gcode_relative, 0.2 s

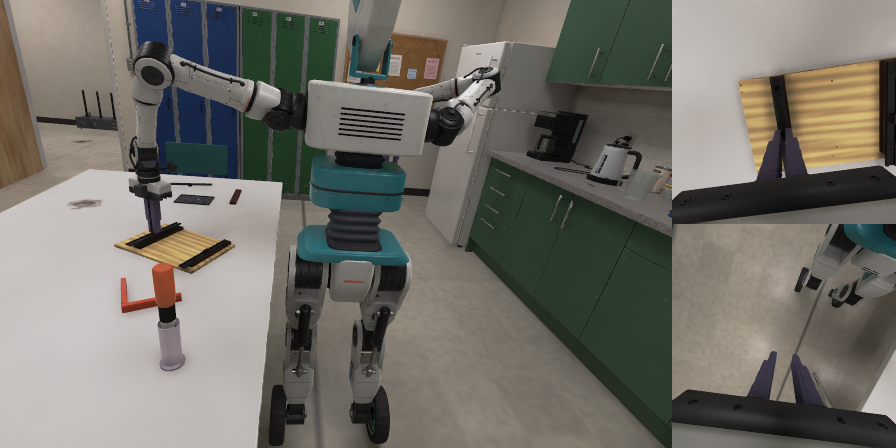R 400 -198 253, 0 0 -100, -22 98 0, 27. L 120 635 48, 0 0 -100, -46 -89 0, 7. Base. Camera -971 189 578, 91 -13 -40, -9 -99 11

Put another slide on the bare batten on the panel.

T2 G91 G1 X-0.8 Y-0.9 Z-3.5 A0.0 B0.0 C0.0 S0.2
